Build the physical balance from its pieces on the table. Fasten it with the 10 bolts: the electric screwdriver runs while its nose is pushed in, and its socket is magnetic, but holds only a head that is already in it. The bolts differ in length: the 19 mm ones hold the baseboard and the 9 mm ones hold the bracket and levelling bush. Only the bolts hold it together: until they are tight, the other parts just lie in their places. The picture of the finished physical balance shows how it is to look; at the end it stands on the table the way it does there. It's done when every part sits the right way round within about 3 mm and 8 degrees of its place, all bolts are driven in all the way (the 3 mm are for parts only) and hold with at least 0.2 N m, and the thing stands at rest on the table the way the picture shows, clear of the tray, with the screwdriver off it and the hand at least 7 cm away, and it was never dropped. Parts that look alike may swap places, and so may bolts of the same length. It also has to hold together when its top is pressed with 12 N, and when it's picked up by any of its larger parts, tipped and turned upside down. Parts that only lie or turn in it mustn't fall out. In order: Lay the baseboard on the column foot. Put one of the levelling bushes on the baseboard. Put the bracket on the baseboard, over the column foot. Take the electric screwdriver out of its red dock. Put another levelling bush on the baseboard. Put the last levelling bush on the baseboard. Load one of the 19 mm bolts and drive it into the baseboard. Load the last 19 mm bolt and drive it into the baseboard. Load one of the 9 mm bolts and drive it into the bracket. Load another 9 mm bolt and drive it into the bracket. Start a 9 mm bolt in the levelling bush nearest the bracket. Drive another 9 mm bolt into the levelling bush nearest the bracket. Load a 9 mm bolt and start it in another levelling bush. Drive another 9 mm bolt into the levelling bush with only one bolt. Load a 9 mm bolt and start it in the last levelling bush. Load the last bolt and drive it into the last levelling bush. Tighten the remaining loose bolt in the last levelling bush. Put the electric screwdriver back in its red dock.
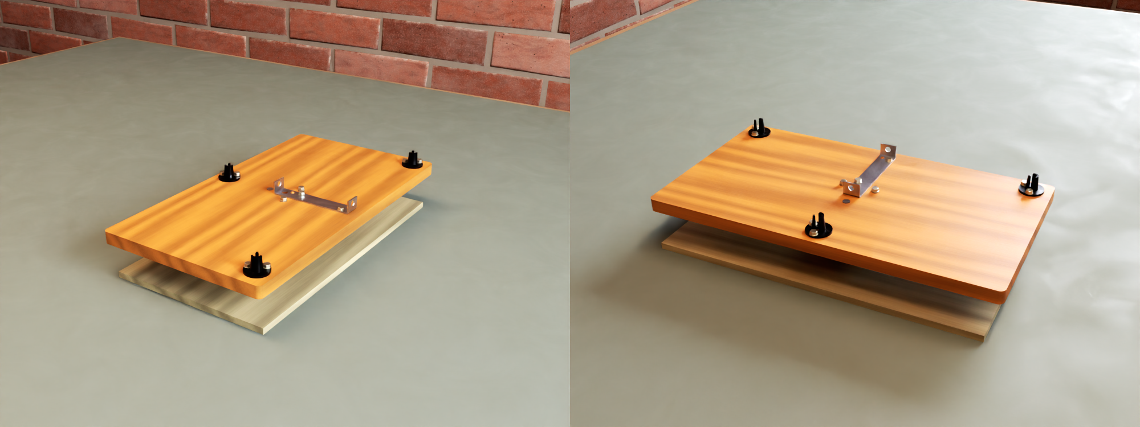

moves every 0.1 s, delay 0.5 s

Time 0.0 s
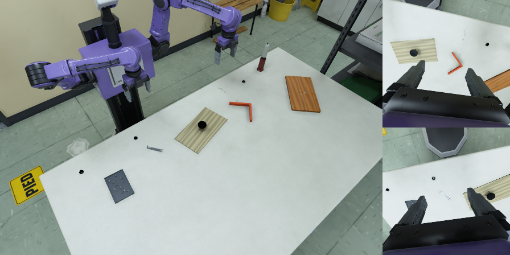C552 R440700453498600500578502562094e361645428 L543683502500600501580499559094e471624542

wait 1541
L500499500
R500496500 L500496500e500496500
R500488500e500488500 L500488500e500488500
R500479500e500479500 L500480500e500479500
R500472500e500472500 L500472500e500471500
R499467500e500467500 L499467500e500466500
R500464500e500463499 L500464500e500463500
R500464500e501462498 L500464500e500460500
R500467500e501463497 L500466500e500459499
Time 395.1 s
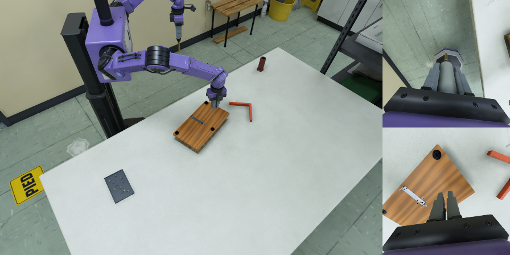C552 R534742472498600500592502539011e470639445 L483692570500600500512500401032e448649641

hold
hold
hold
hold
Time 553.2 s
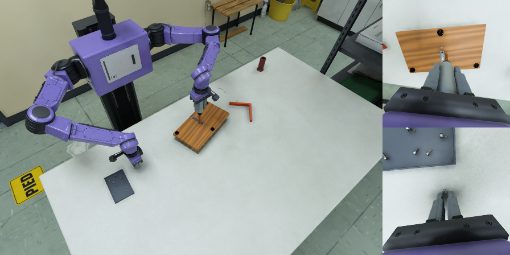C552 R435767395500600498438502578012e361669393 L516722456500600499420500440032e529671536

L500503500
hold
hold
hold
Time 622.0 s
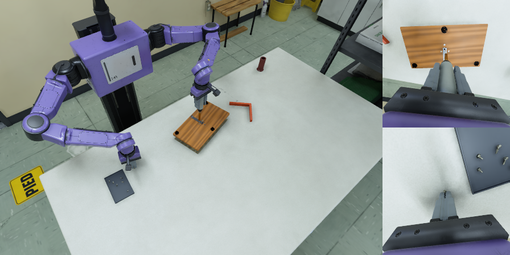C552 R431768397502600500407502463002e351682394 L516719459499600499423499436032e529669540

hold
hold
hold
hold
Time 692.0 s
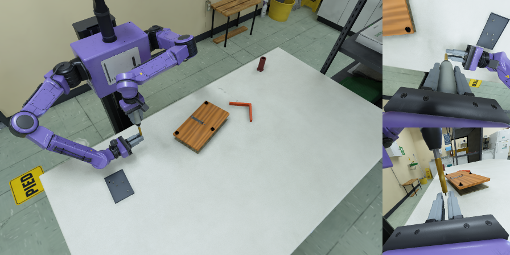C552 R442741427577502564564499423013e336682397 L443706426500600498420499441032e497653487

hold
R498500499 L500497500
R492500494 L502492501
R485501488499497501505 L507487502
R481503485496486503500 L521490505e513500510
R479504485493474506497 L535497509
R481505487488461509500 L549503512
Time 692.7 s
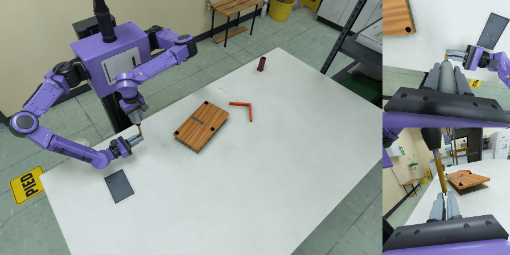C552 R442741427577502564564499423011e336682397 L442706426500600498420499441032e497653487

R482505488485453510500 L557505513
R482505487482449508500 L559506512e531512529
R480505485481448505500 L559507512
R480505482481448502500 L558507512
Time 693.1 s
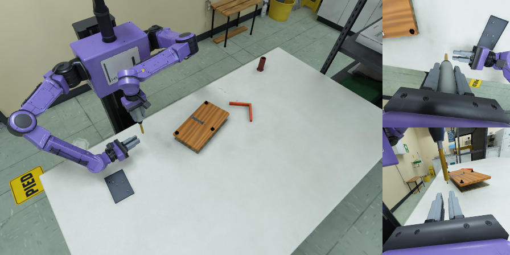C552 R435742422567507574574498433013e338679396 L448703427500600498419499441032e501653490

R481504480481448499500 L558507513e523514530
R483503478481448496500 L558506513
R484503476482448493500e538488510 L558506513
R485503474483448490500 L556506514
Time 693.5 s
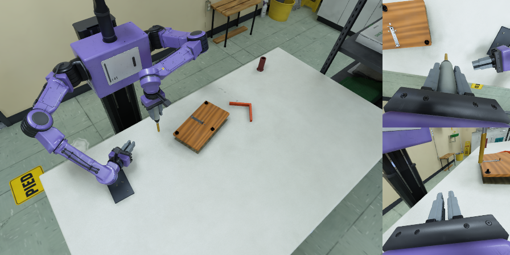C552 R428744418521526594598498479013e354675393 L467705431500600498419499441032e510655498

R487503473485447488500e511489505 L555507515e514513527
R490504472487447485500 L555507515
R493503471490448484500 L557506514
R495503471493448482500e475500493 L558507513
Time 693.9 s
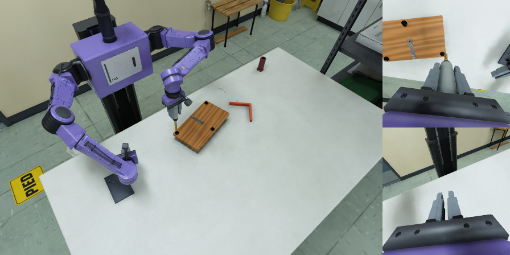C552 R420746409464548580591498541013e376671395 L488708436500600498419499441032e519661509

R496503472496448481500 L557507513e506512517
R497503474499448481500 L554508513
R498502475501448481500 L547509512
R499501477505449482500 L532511508
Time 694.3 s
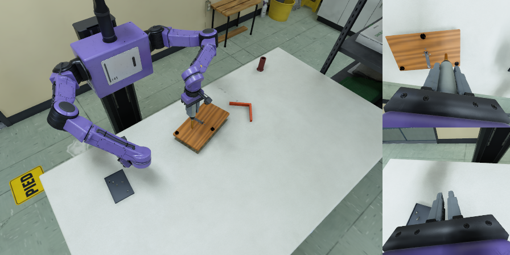C552 R415748398435567535547499588013e381667397 L509711441500600498419499441032e524665520

R499501479508449482500e440524500 L516514504
R499502482510449484500 L504510501
R499503484512449486500
R500504487514449489500
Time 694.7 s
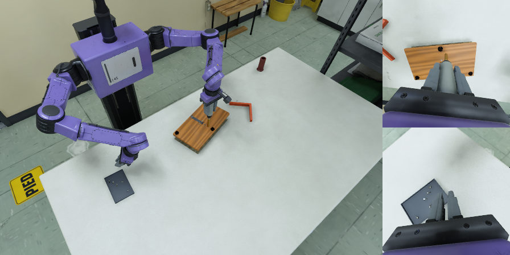C552 R415749387445583492484499599013e370669394 L529714445500600498419499441032e527669527

R500504489516449491500e465512510
R499504491518449494500
R497507491518452496500
R496514488514462498500
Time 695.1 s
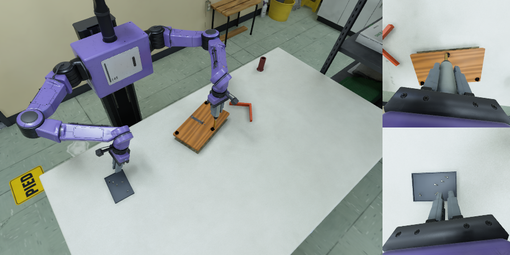C552 R416750379480595475422500563013e345678394 L536719447500600498419499441032e528672529

R494523485509475499500
R495526489504487500500
R497523495502495500500
R498514499
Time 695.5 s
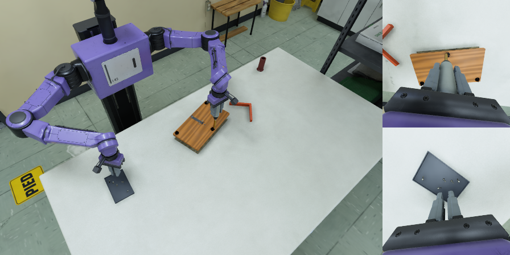C552 R416752377499599488401500512013e336681397 L536719447500600498420499441032e528673529

hold
hold
hold
hold
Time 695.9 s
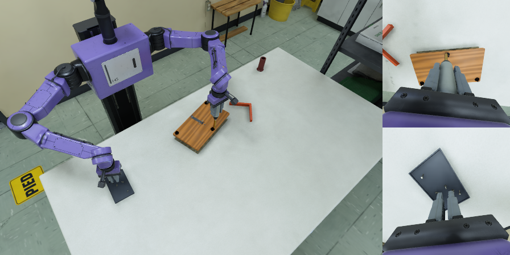C552 R414760373502600500402501482013e336684397 L536719447500600498419499441032e528673529

hold
hold
hold
hold
hold
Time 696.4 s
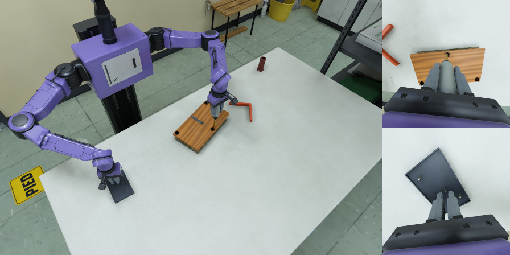C552 R414762373502600500402502482013e336684397 L536719447500600498419499441032e528673529

hold
hold
R500500501
hold
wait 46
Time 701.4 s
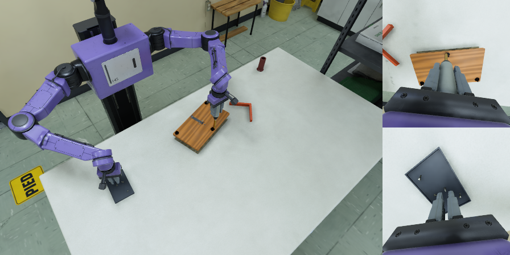C552 R414762373502600500402502482013e336684397 L536719447500600498419499441032e528673529

hold
hold
hold
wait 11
R500500499 L500499500
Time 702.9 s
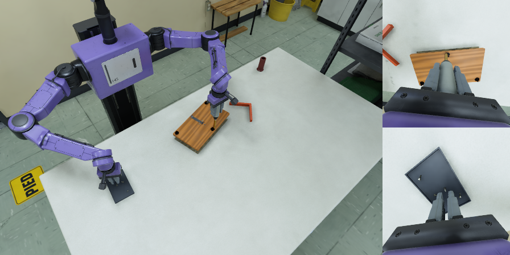C552 R414762373502600500402502482013e336684397 L536719447500600498419499441032e528673529

R502504493500499500500 L500501499
R503509487500498500500 L499503497
R503512487 L499504497
R503513490 L499503498
R502511495499499500500 L499502499
R501507498 L499501500
R500504500
hold
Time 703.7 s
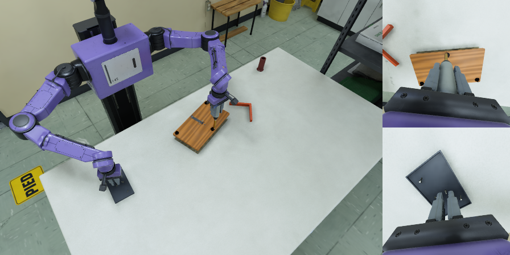C552 R415764370502600500402502481013e338685397 L536720446500600498420499441032e527673528

hold
hold
hold
hold
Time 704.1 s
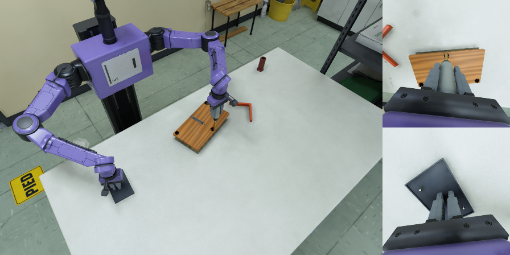C552 R416767368501600499402501480013e340686396 L535720446501600498420499441032e527673528

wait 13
R500500500500500500497
R500500500500500500496 L499500499
hold
R500500500500500500497 L498499499
L499499500
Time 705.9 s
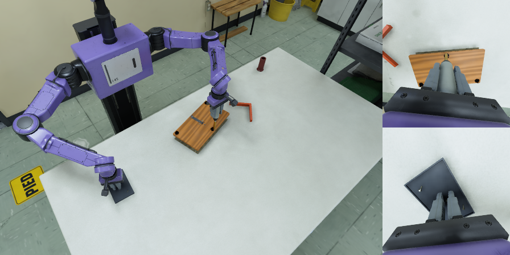C552 R416767368502600499402501480013e339686396 L535720446501600498419499441032e527673528

L499498500500500500500
L500499501
hold
L500500500
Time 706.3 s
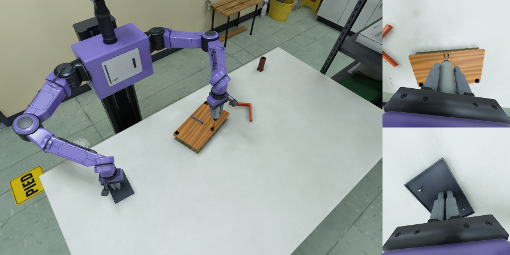C552 R416767368502600499402501480007e339686396 L535721446500600498419499441032e527673528

hold
hold
hold
hold
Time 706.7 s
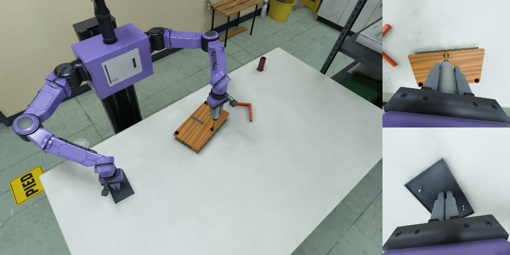C552 R416767368502600499402501480006e339686396 L535721446500600498419499441032e527673528

hold
hold
hold
hold
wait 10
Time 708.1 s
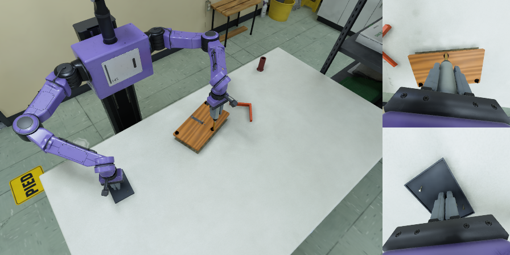C552 R416767368502600499402501480006e339686396 L535721446500600498419499441032e527673528

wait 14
R500499500
R500493500
R501486502 L499499501
R508484512 L499499502
R516488524 L500500502
R524494535e512501497
R529498540 L501501501
R529501542 L500501501
R528503540
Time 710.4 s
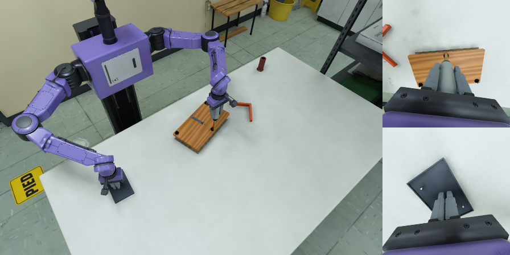C552 R416764369502600499402502480006e339685396 L535721446500600498419499441032e527673528

R521508531 L500500500
R514514520 L500500500
R507515510
R503513504
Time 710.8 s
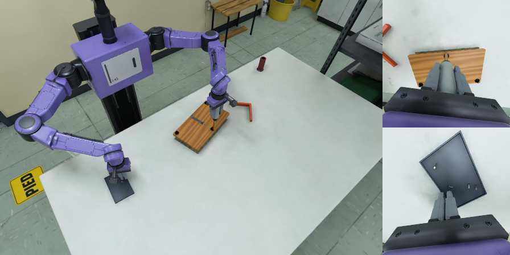C552 R425762381501600499402501480006e343685395 L535721446500600498420499441032e528673528

hold
R500503499500500499507
hold
hold
